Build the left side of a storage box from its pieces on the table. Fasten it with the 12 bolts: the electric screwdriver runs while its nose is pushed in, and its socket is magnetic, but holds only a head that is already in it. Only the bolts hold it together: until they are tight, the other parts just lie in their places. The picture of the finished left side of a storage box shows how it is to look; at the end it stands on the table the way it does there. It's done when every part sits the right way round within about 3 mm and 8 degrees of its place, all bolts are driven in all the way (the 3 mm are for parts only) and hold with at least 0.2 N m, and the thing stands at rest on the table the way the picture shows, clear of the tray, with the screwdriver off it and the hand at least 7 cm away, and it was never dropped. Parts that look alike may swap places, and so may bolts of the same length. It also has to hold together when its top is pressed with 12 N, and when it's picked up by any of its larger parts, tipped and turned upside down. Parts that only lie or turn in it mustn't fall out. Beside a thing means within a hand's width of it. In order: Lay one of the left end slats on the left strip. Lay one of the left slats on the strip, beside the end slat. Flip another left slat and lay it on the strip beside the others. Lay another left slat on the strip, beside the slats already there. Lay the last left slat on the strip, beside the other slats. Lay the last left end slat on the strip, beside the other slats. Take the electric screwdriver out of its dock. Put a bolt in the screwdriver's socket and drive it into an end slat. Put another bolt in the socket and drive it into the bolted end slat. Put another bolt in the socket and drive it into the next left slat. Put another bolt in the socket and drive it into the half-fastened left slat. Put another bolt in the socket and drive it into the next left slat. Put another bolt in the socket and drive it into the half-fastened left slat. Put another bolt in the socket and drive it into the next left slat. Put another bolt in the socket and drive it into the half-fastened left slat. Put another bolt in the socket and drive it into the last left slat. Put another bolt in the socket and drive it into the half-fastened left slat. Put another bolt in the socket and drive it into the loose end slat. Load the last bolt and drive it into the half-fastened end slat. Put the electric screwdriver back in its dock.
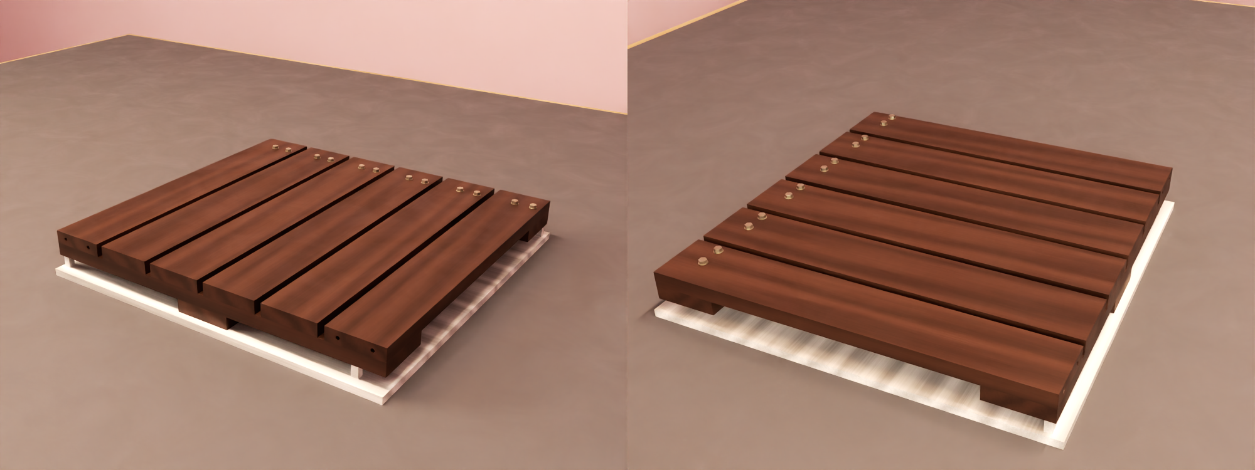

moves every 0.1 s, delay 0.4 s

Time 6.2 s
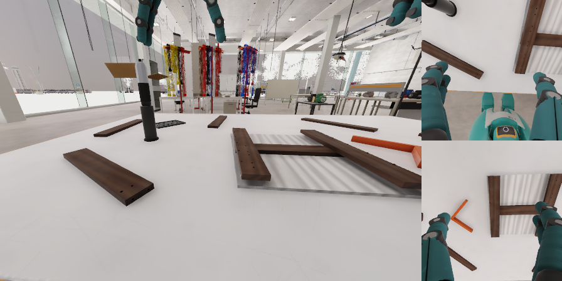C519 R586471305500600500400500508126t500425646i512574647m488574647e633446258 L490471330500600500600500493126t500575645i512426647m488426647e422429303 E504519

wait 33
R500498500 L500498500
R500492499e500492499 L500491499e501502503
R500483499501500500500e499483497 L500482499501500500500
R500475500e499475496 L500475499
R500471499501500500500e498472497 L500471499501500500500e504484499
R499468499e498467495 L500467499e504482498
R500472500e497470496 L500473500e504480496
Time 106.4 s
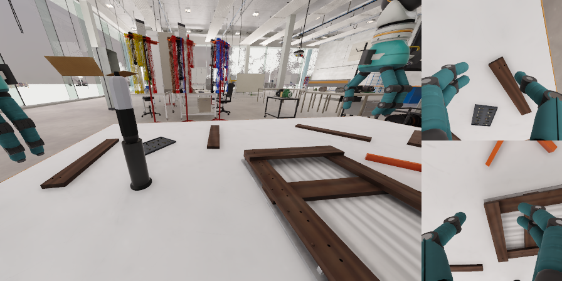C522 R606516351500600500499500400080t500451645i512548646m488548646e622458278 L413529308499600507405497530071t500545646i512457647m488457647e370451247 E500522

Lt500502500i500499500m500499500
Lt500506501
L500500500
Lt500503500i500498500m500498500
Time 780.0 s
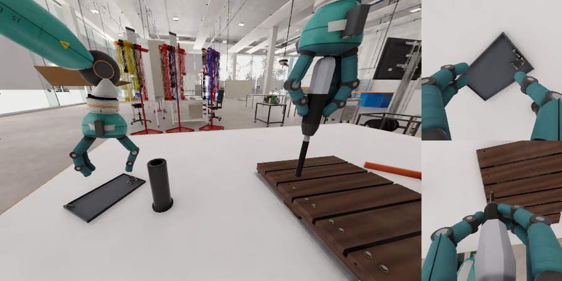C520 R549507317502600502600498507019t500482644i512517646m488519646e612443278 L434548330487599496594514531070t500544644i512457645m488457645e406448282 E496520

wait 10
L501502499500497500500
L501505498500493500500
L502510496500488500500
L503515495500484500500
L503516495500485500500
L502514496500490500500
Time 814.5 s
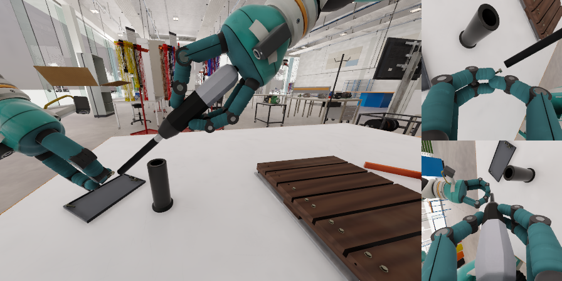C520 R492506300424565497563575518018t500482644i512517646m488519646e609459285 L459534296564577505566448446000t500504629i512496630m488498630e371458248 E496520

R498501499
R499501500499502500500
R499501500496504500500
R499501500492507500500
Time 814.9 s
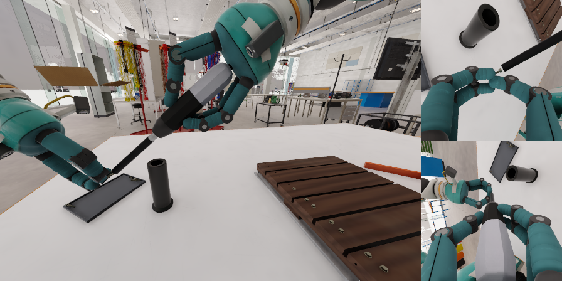C520 R491505300424565497563575518018t500482644i512517646m488519646e608459286 L459534296564577505566448446000t500504629i512496630m488498630e371458248 E496520

R498501501488510499500t500527487 Lm500504498
R499501501484513499500
R499501500482515499500
R500500500481517499500 L501499500
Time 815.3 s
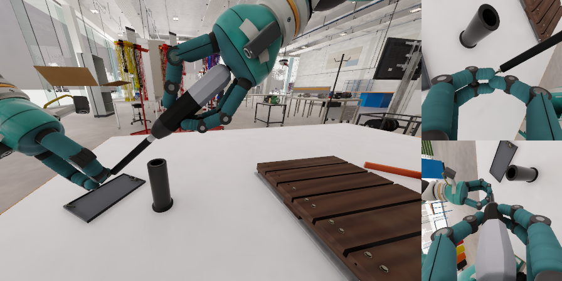C520 R490506300424565497564576515018t500482644i512517646m488519645e607458286 L459534296564577505566448446000t500504629i512496630m488498630e371458248 E496520

R500500499480517499500
R500500500480517499500e498492500
R500500501480517499500
R499500500480517499500
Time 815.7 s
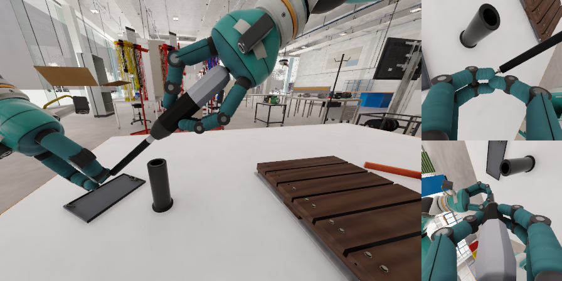C520 R490506300424565496565575486018t500482644i512517646m488519645e607458286 L459534296564577505566448446000t500504629i512496630m488498630e371458248 E496520

R500501500481516499500
R500500499483514499500
R500500500486512499500
R499500500490509499500
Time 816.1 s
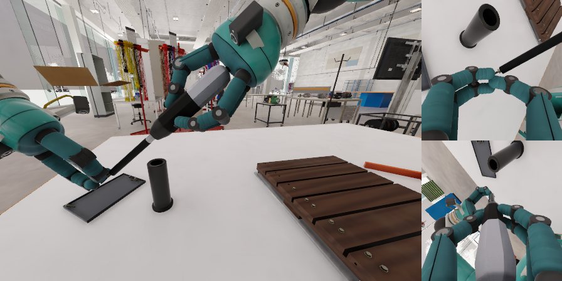C520 R490506300424565496557564449018t500482644i512517646m488519646e606455286 L459533297564577505566448446000t500504629i512496630m488498630e371458248 E496520

R499500500494506500500
R499500500497503500500
Lt500491494i500508495m500506496
Lt500494496i500506497m500504497
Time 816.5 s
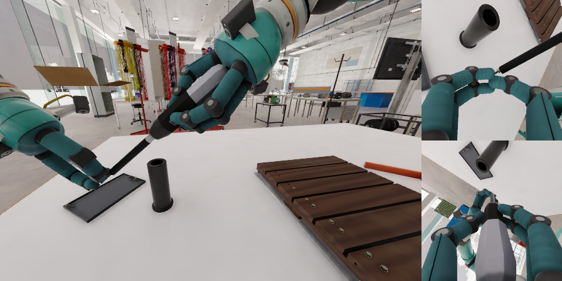C520 R490506300424565496544547424018t500482644i512517646m488519646e606453286 L459533297564577505566448446000t500504629i512496630m488498630e371458248 E496520

Lt500496498i500504498m500502499
Lt500499499i500502499m500500501
Lt500498499i500503499m500501500
Lt500498498m500502499
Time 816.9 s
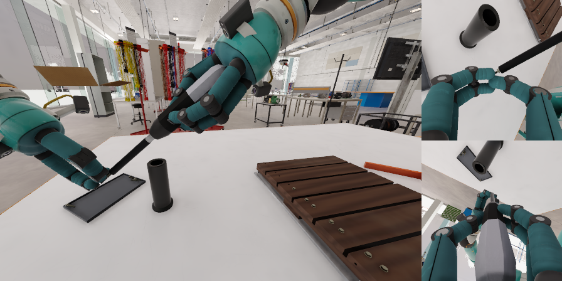C520 R490506300424565497540542418018t500482644i512517646m488519646e606453286 L459533297564577505566448446000t500504629i512496630m488498630e371458248 E496520

hold
Lt500499499i500501499m500500499
Li500501499
Lt500498499i500502499m500501499
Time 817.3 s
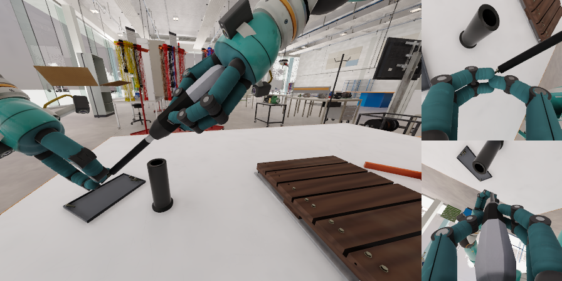C520 R490506300424565497540542418018t500482644i512517646m488519646e606453286 L459533297564577505566448446000t500504629i512496631m488497631e371458248 E496520

R501499500 Lt500497498m500502499
Li500503498
R502498500
R503497500 Lm500502499
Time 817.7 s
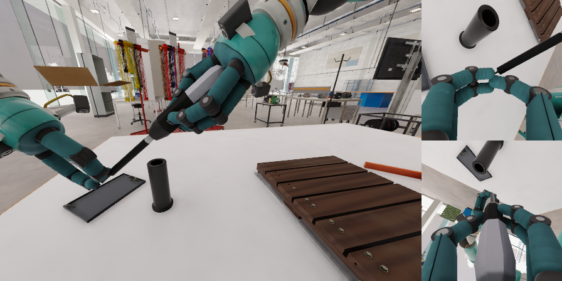C520 R490506300424565496540542419018t500482644i512517646m488519646e606453286 L459533297564577505566448446000t500505629i512496631m488497630e371458248 E496520

R504496500501499500500 Lt500496498i500503498
R504496500505495500500 Lm500503499
R504496500511491500500
R504498500519484501500 Lt500497498m500502499
R503500500526478502500
R502502500532473502500e503507499
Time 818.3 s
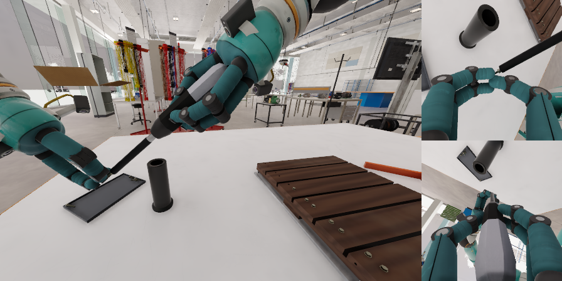C520 R491506300424565496540543419018t500482644i512517646m488519646e607453285 L459533296564577505566448446000t500505629i512496631m488497630e371458248 E496520

R502502499535471501500
R502502499533473501500 L500501500
R502502499528477502500
R502501500520483501500 Lt500496497i500504498
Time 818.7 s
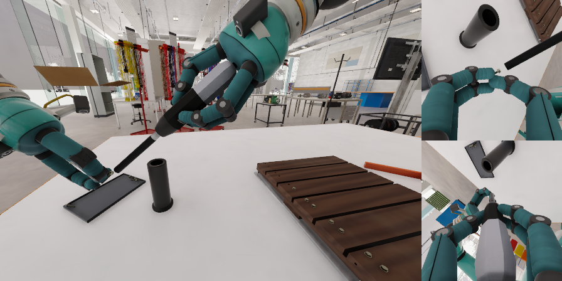C520 R492505300424565496555562444018t500482644i512517646m488519646e608455285 L459533297564577505566448446000t500504629i512496631m488497630e371458248 E496520

R501500500513489500500
R500500500506495500500
hold
hold
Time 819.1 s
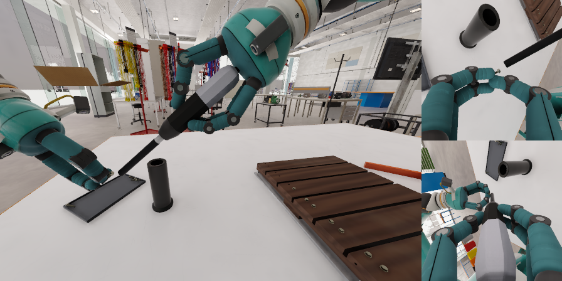C520 R493506300424565497565576503018t500482644i512517646m488519646e610459284 L459534297564577505566448446000t500504629i512496631m488497630e371458248 E496520

hold
hold
hold
R500499500501500500500
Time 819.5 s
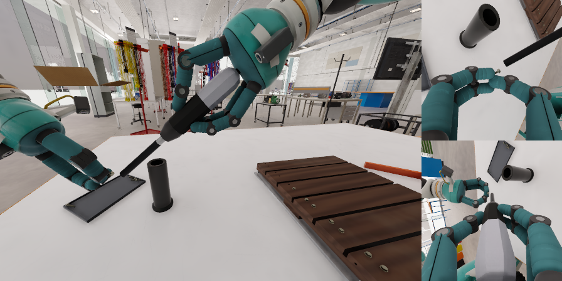C520 R493506300424565497564575518018t500482644i512517646m488519646e610460284 L459534297564577505566448446000t500504629i512496631m488497630e371458248 E496520

hold
hold
hold
hold
hold
Ri500478490
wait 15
R499499500
R497498501499499500500
R496497501
R496497502499499500500
R495497502499499500500
